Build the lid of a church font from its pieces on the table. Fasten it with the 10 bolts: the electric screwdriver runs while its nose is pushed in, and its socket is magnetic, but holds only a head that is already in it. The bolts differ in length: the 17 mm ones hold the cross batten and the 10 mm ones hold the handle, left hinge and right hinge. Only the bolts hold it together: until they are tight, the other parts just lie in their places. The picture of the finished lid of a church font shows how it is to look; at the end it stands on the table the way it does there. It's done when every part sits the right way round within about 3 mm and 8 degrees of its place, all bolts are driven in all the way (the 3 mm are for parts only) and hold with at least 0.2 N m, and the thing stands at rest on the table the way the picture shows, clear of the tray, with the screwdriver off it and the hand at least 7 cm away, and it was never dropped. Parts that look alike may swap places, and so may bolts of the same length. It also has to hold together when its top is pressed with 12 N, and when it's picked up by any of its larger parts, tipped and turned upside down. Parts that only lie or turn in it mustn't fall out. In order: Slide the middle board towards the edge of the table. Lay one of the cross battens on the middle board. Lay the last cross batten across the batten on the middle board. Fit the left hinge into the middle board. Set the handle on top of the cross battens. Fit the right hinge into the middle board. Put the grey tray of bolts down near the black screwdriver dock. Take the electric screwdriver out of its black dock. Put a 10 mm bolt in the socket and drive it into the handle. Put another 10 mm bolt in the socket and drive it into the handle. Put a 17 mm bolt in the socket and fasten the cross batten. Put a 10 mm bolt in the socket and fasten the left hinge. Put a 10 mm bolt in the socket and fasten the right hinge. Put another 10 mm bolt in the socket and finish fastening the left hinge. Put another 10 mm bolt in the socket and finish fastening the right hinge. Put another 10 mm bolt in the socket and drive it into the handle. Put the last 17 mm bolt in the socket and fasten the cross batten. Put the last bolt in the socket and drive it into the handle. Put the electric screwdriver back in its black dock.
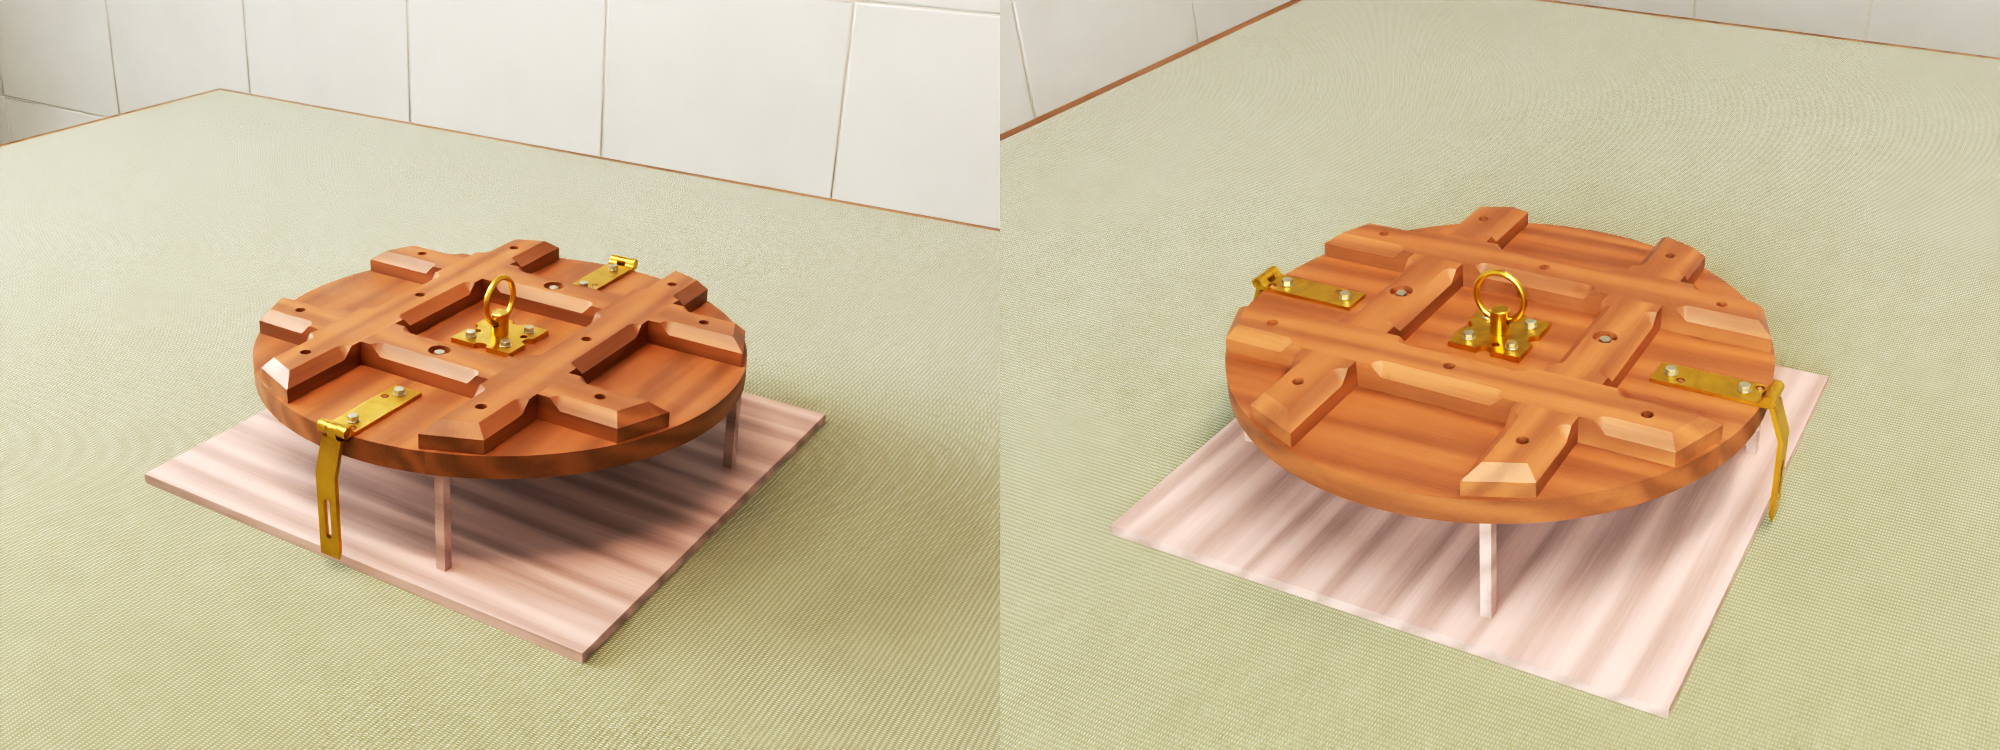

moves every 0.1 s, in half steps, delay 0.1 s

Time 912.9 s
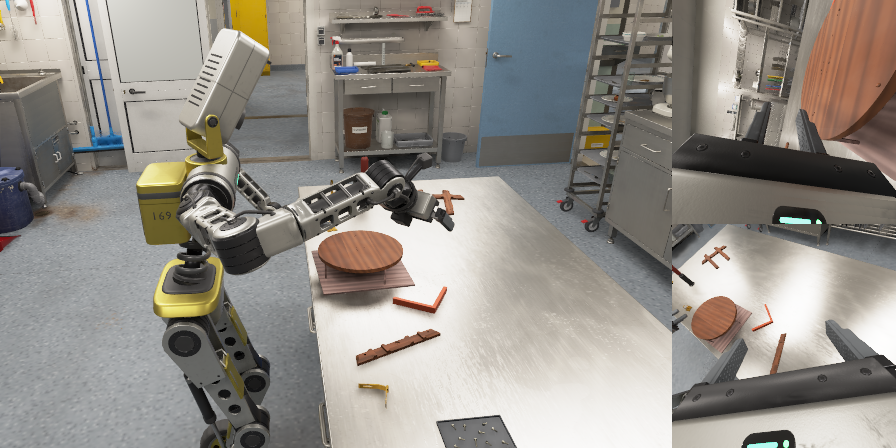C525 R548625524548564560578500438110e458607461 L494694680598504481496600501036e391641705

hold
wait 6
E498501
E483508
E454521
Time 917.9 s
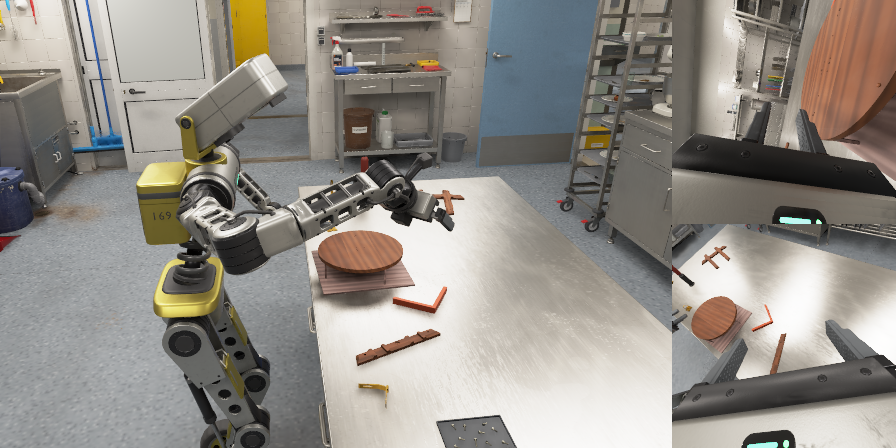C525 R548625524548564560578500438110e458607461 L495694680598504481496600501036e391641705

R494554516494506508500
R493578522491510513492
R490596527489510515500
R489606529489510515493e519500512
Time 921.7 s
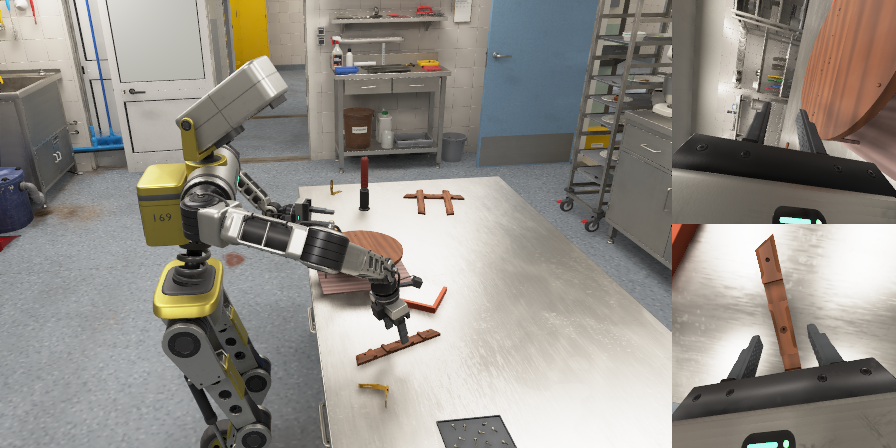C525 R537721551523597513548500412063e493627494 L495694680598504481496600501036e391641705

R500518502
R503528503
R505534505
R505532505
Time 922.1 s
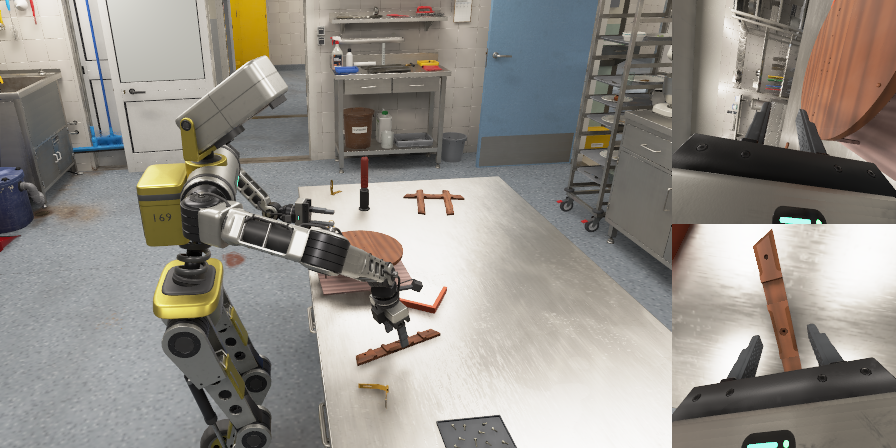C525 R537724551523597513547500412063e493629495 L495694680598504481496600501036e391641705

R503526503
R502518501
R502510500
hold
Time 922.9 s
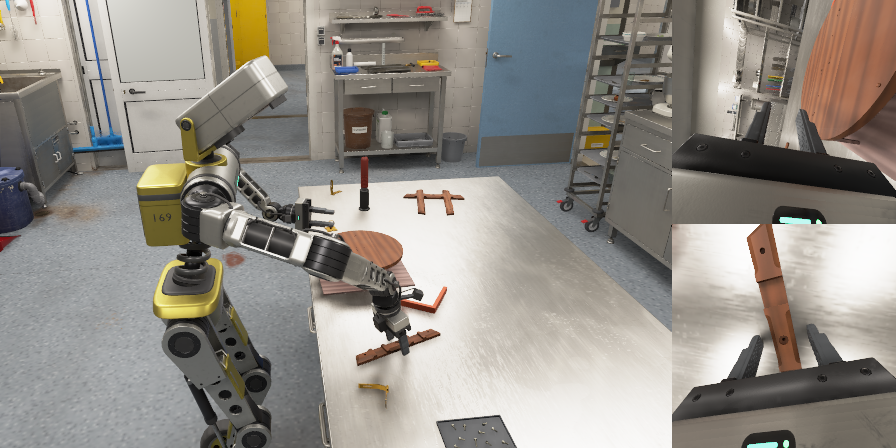C525 R538730552523597513548500412048e493633498 L495694680598504481496600501036e391641705

R500500500500500500470
hold
R500496500
R498488499
R498472499
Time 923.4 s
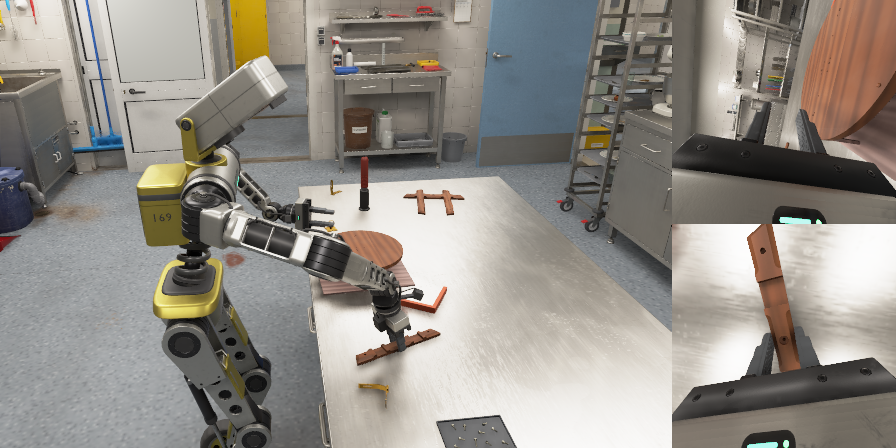C525 R538730552523597513548500412030e493633498 L495694680598504481496600501036e391641705

R500456500e500468490
R500438502
R500432500
R500446500
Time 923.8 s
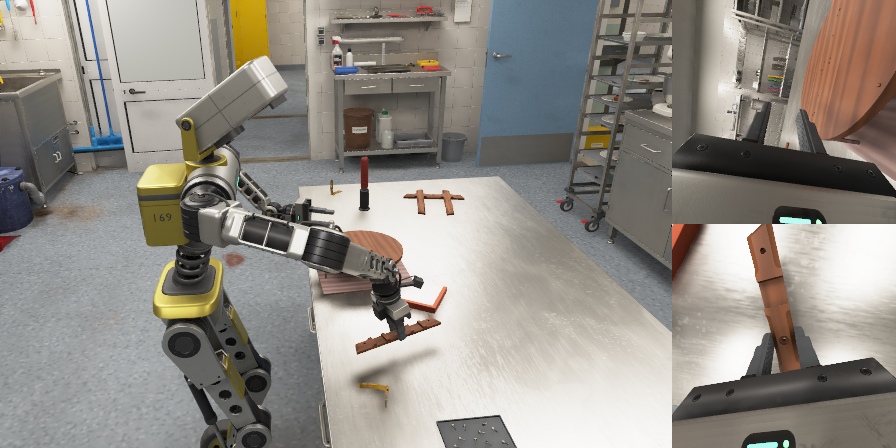C525 R538719552523596513548500412030e493627495 L495694680598504481496600501036e391641705

R500466500
R500484500
hold
hold
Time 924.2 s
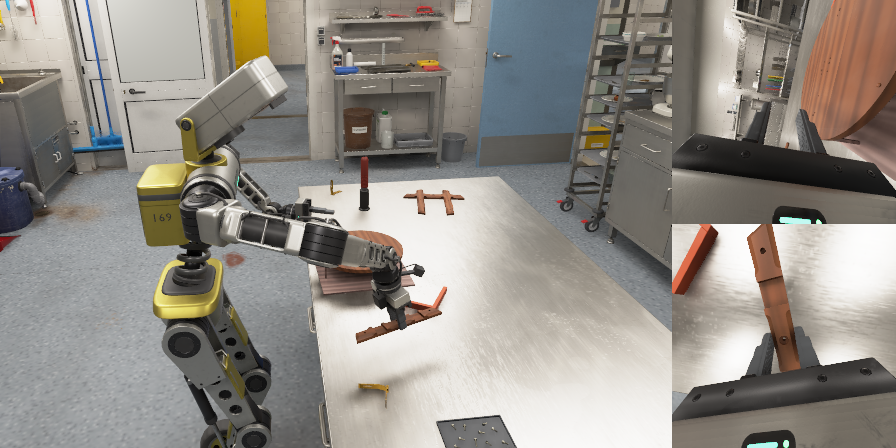C525 R538713552523597513548500412030e492623493 L495694680598504481496600501036e391641705

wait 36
R502498501500502500500
R511494504500510500500
R524486507500520500500
R542474513500534500500
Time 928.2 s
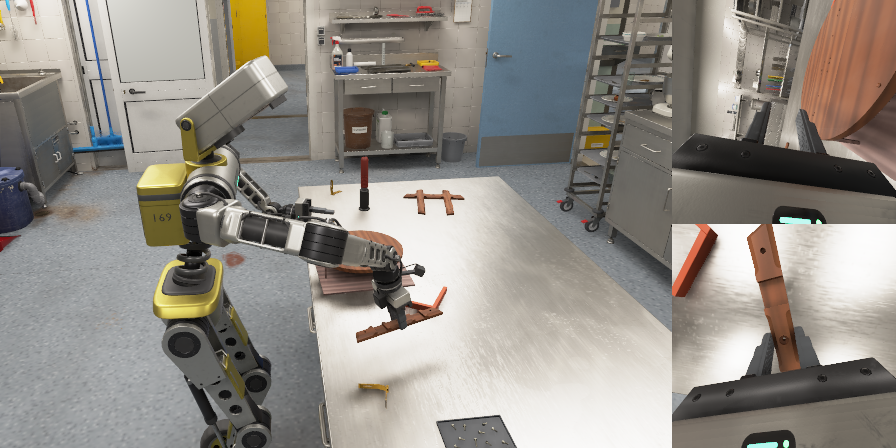C525 R540712552523597512543500410030e493623494 L495694680598504481496600501036e391641705

R558462517500548500500e519486547
R560458520500554500500
R556460518500550500500
R542472511500538500500
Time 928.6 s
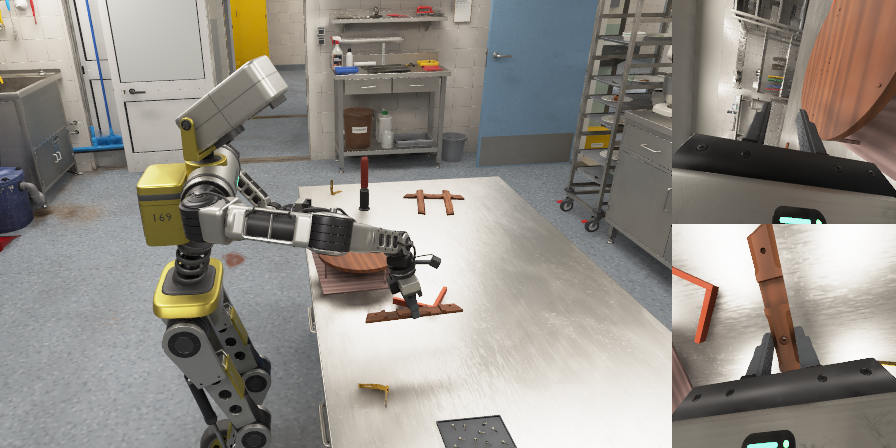C525 R550705556525597504514501401030e496621502 L495694680598504481496600501036e391641705

R528482506500524500500
R513492501
hold
R500498500500500498500
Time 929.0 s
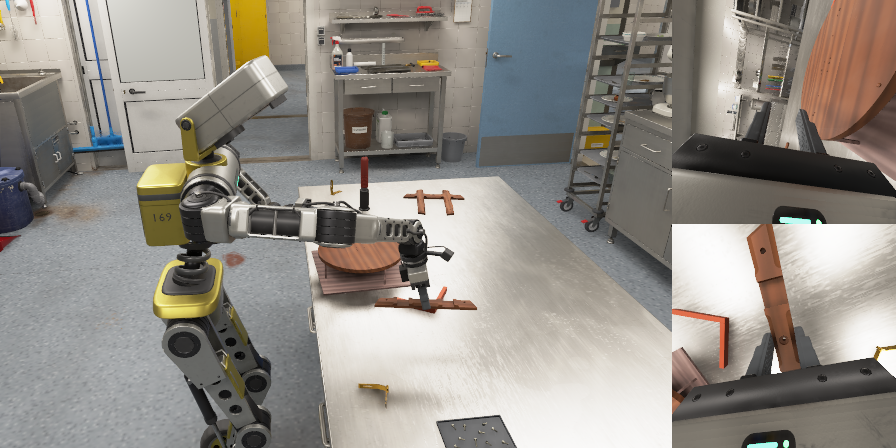C525 R556701557525597499494500400030e498621508 L495694680598504481496600501036e391641705

hold
hold
hold
R501500504 L499500502 B500500505
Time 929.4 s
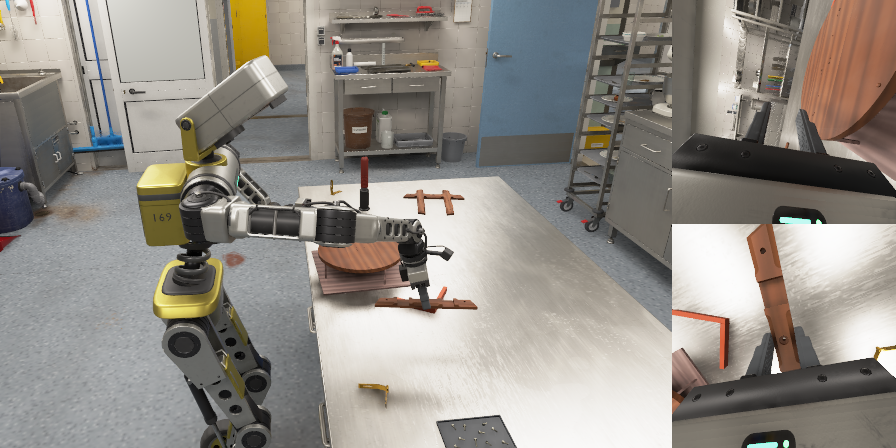C525 R556701557526597499494500400030e498620508 L495694680598504481496600501036e391641705

R501500514500498502500 L490500509500498500500 B500500515
R503500532500494502500 L477500518500494500500 B500500527
R504500546500492500500 L469500525500492500500 B500500538
R502500551500490498500e507502544 L465500527500490500500 B500500548
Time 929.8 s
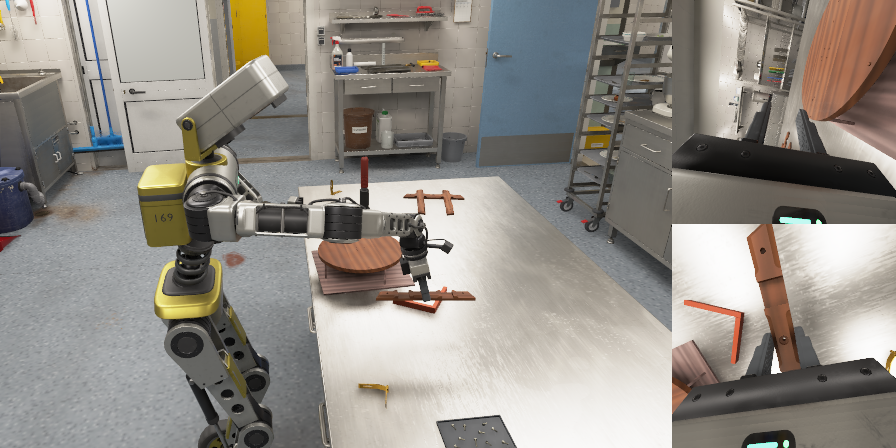C525 R558701570525597501502501400030e501621514 L485694687599504489496600501036e385639704

R500500551500490498500 L463500524500490500500e467496485 B500500557
R498498547500492500500 L464500521500490498500 B500500564
R495500541500492500500 L467502517500492500500e453516468 B500500570
R495496534500492498500 L474498511500494500500e451524453 B500500575
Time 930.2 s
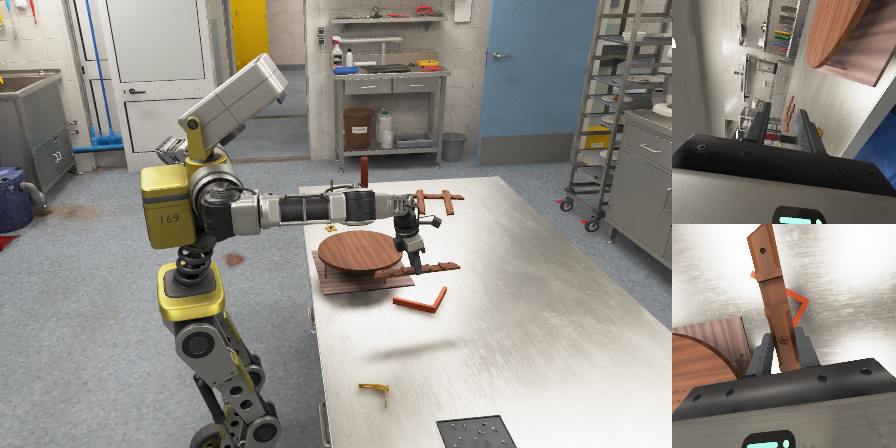C525 R555701607524597507527500404030e510623540 L457694703599504514496600500036e359637696

R491500526 L476500507500494500500e461524453 B500500578
R494498520500496500500 L484500505e477516468 B500500579
R497502510 L490500503500498500500 B500500578
L498500500 B500500575
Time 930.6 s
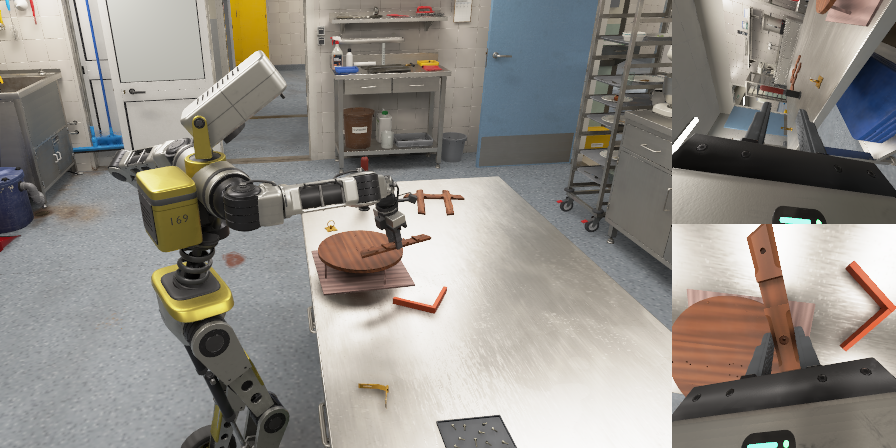C525 R542701646522597513552500414030e514624569 L422694712592505539496600499036e327641672

R503498495 L506498500e506498510 B500500571
R506500487502504501500 L513500500501502498500e511492525 B500500565
R514500482 L521500502500504500500e514490536 B500500557
R520500474500506500500 L528500501500506500500 B500500549
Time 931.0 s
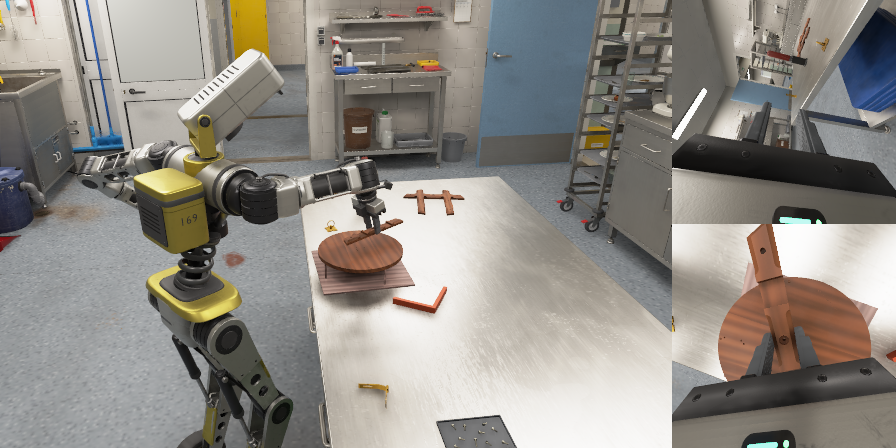C525 R527701671518597518567501426030e515624592 L396694713582504557496600498036e309641654

R524500470500508500500e515488479 L533500501500508500500e513498536 B500500539
R528498465500508500500 L537500504500508500500e515498540 B500500528
R531498462500508500500 L543500506500508500500 B500500517
R532500459500510500500 L546498505500510500500e518506536
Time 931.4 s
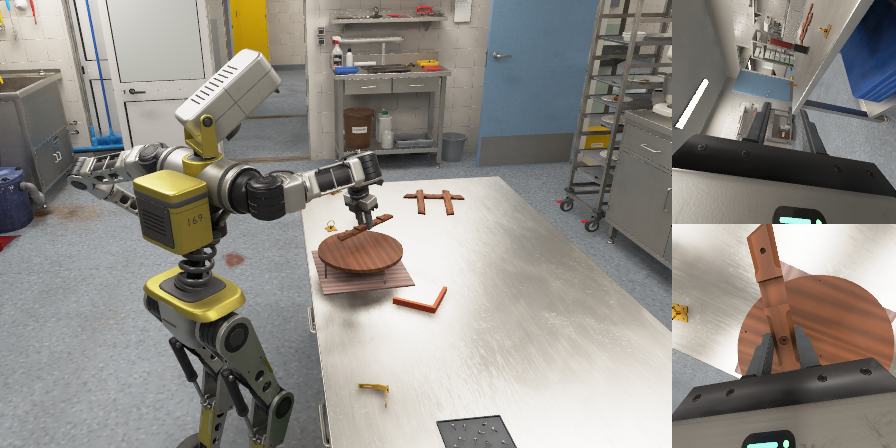C525 R522701677518597518571500430030e516622600 L389694712579504561497600498036e303640650

R530500462500510500500 L543500503500510500500
R523500470500508500500 L534500502500508500500e513504525
R513502482 L521500501
R507500493 L509500501e505494515
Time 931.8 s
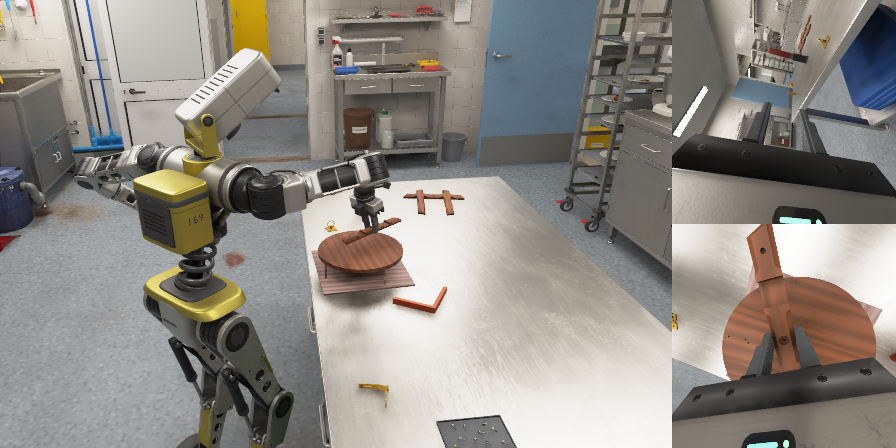C525 R528701671519597518567501426030e521620594 L397694713583504556497600498036e306642656

hold
hold
hold
hold
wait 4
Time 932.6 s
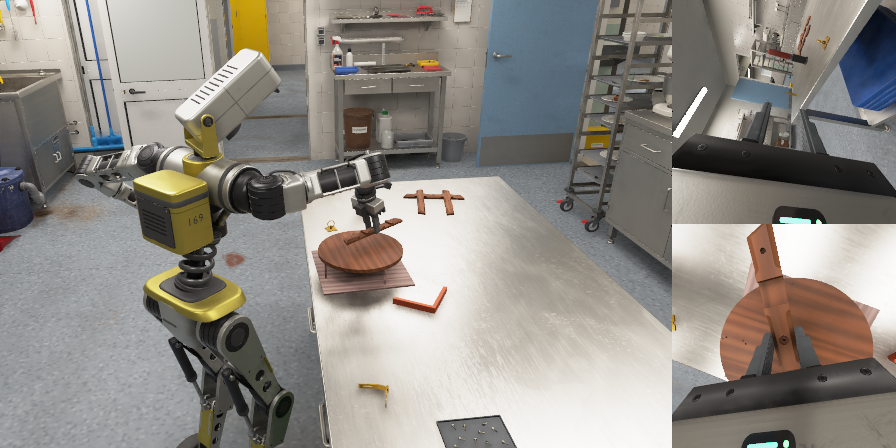C525 R528701670519597518567500426030e521620594 L397694713583504556497600498036e306641657

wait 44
R497500501500504500500
R491500504500512500500
R480500506500526500500
R468500511500540500500
R459500512500548500500
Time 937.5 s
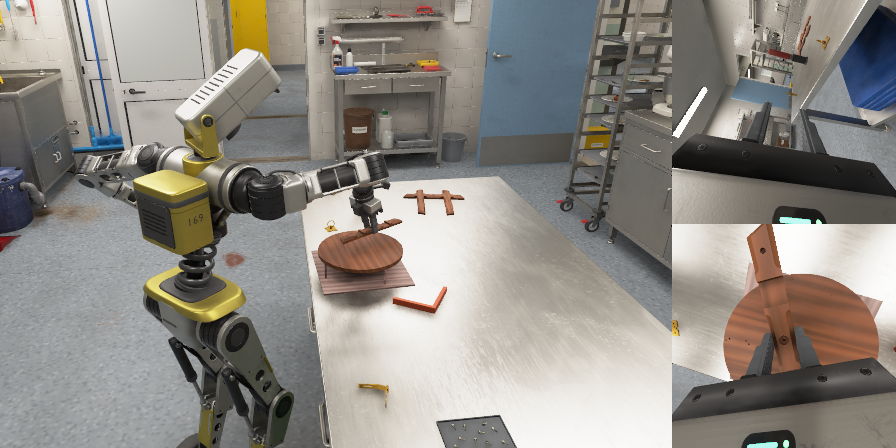C525 R526701671520597516559501419030e520620596 L397694713583504556497600498036e306641657

R458500511498552499500
R463506510498546499500e470502538
R471516508500534500500
R482526506501520498500
